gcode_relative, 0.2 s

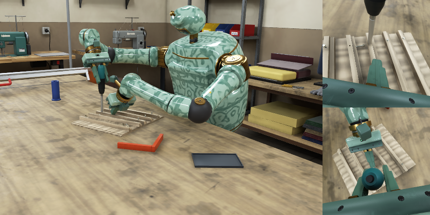R 580 -122 170, 0 57 -82, 100 0 0, 30. L 556 -72 37, 0 -72 -69, -100 1 -1, 0. Base. Camera 1206 1175 439, -57 -78 -26, -81 58 2

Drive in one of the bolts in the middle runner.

T1 G91 G1 X-0.2 Y-0.2 Z6.5 A0.0 B0.0 C0.0 S1.2
